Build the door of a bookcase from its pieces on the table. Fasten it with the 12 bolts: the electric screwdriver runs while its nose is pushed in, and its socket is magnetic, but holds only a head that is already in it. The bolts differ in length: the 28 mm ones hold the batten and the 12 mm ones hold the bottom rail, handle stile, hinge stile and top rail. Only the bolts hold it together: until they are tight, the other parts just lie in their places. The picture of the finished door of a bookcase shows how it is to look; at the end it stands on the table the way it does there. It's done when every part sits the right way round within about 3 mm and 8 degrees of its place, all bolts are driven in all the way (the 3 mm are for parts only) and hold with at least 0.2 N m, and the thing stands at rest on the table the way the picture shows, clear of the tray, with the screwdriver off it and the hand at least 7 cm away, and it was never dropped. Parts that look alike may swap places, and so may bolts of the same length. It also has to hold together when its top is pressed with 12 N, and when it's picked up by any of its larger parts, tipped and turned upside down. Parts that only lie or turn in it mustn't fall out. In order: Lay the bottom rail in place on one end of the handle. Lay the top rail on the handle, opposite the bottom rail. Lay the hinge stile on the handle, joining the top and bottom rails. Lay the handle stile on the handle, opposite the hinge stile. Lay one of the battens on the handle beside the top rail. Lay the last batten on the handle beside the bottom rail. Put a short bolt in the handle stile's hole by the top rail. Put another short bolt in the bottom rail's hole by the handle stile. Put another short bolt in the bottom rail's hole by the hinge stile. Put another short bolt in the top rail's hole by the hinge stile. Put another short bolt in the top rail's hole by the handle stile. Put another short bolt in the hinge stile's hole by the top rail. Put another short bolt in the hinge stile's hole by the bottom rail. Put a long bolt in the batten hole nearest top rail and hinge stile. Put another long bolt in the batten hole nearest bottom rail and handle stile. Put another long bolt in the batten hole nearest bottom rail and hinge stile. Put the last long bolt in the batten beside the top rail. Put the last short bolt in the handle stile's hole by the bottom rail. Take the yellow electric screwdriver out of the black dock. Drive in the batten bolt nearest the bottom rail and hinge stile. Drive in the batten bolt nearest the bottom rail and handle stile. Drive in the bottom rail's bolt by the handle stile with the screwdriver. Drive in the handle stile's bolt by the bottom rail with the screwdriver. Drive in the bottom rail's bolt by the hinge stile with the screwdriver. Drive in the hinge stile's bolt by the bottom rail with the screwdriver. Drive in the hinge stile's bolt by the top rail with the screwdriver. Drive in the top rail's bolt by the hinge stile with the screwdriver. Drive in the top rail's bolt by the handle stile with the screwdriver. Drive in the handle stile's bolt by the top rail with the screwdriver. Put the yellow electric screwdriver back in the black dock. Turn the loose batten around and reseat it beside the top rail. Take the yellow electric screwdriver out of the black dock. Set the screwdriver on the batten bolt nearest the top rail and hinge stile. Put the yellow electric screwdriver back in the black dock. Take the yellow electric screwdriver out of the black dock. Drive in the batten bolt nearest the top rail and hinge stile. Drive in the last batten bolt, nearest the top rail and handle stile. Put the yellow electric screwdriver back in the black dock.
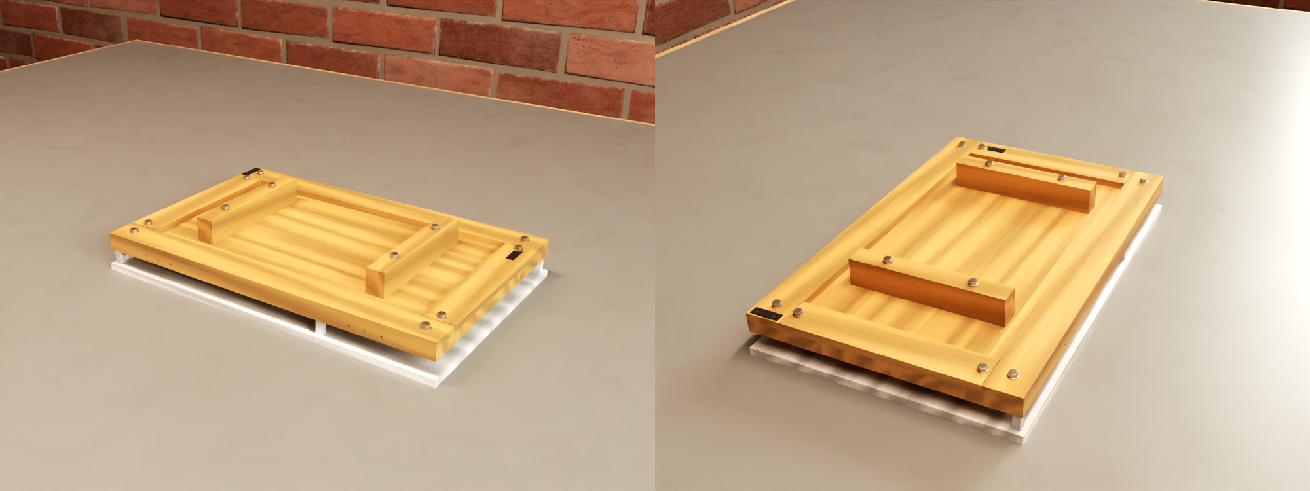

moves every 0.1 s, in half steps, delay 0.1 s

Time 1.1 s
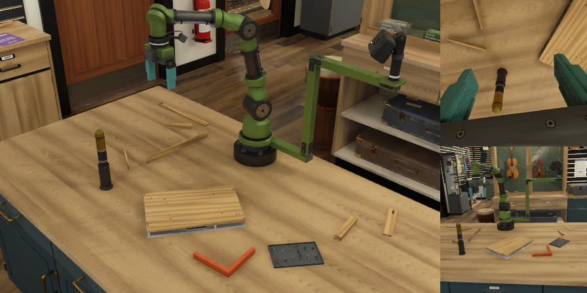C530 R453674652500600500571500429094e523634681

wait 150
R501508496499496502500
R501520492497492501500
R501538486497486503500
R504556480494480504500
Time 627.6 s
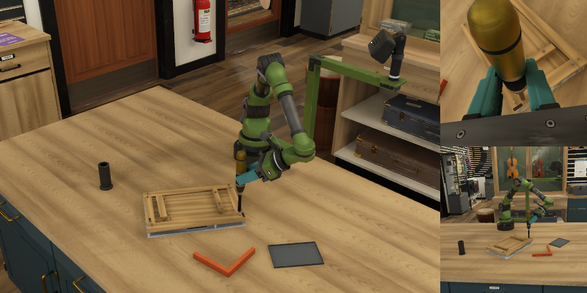C530 R517724585420556522526500597031e542652636

hold
hold
hold
hold
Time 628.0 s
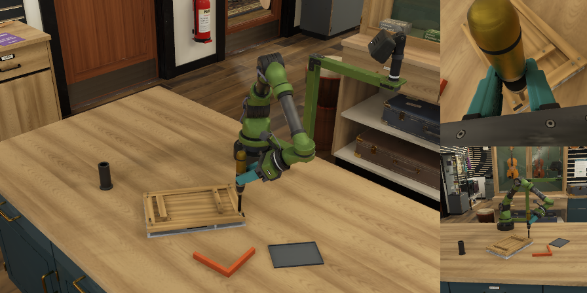C530 R517724585420556522526500597031e542652636

hold
hold
hold
R497506501
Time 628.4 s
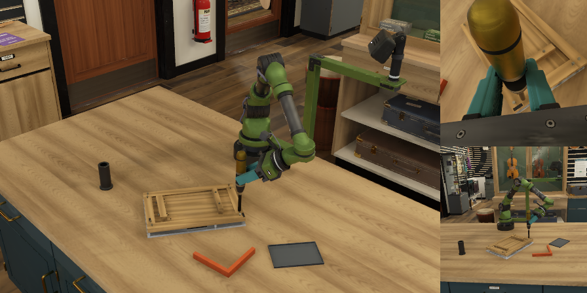C530 R517724585420556522526500597031e542652636

hold
R499506502
R499506502
hold
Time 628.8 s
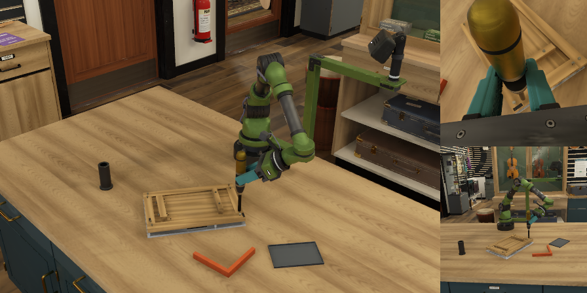C530 R517724585420557521526500597031e542652636

hold
hold
R500506500
hold
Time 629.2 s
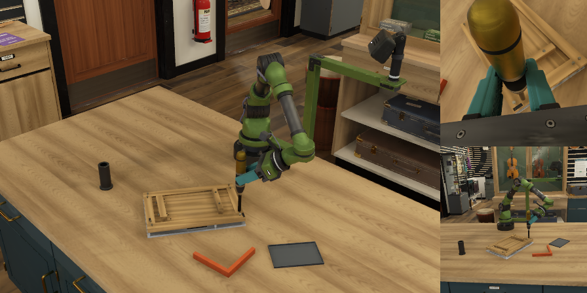C530 R517724585420557521526500597031e542652636

R499506502
R497506501
hold
hold
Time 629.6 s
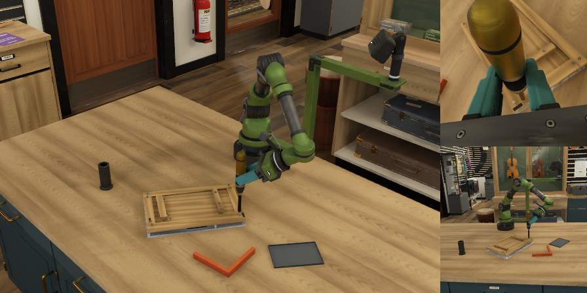C530 R517724585420557521526500597031e542652636

R499506502
hold
hold
R498506499
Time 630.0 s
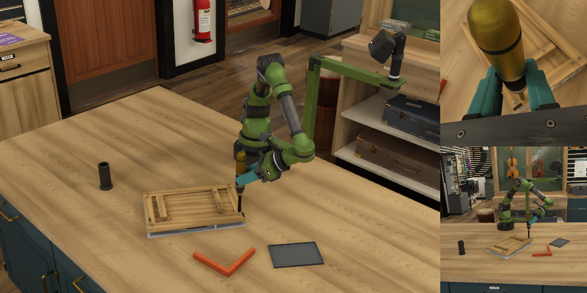C530 R517725585420557521526500597031e542652636

hold
hold
R499506502
hold
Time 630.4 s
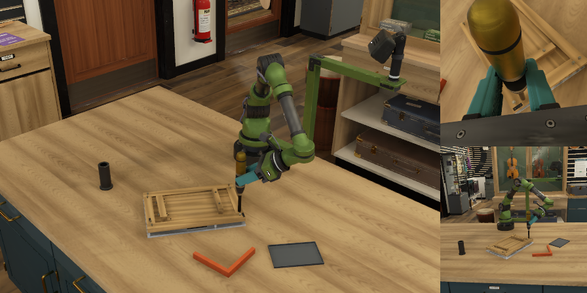C530 R517725585421557522526500597031e542652636

hold
hold
hold
hold
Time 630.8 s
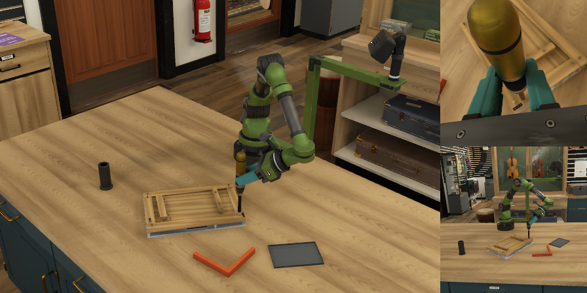C530 R517725585420557521526500597031e542652636

R499506502
hold
hold
R497506501
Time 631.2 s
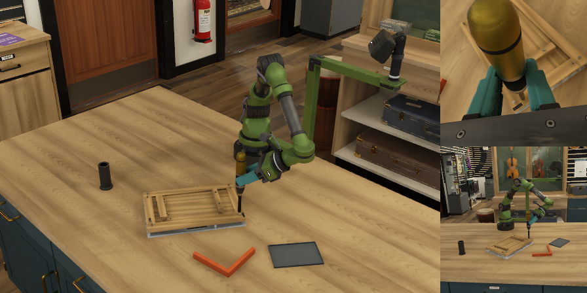C530 R517725585420557521526500597031e542652636

hold
hold
R499506502
hold
